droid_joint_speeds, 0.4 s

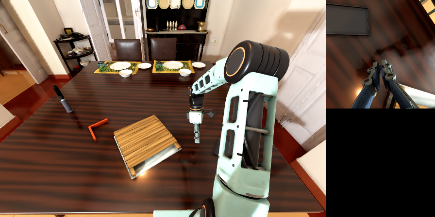R joints 17 40 18 100 -21 65 -57, 437 -65 82, -37 -12 -92, -88 38 30, 6. Torso joints 305. Base. Camera 4 134 690, 76 -1 -66, -1 -100 0

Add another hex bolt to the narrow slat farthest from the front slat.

[0.46, -0.11, 0.54, 0.27, 0.41, -0.62, -0.85, 1.00, 0.000, 0.000, 0.000, 0.000]
